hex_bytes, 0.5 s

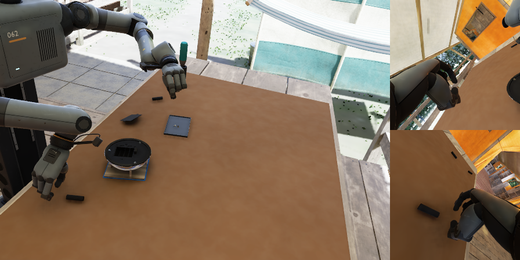R -344 690 664, -16 99 1, -27 -3 -96, 14, tips 17 25 108, 26 67 109, 6 44 74, -13 40 66. L -17 494 933, 27 75 -60, -17 65 74, 1, tips 17 -34 108, 25 -59 109, 6 -44 75, -13 -40 67. Base. Camera 1478, 6 55 83, 99 -10 0

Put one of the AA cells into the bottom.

9DA78F86E86B9CE807DA7800800800800800800800800800800800800800800800800800800FD5800800800800800800800800800800800800800800800
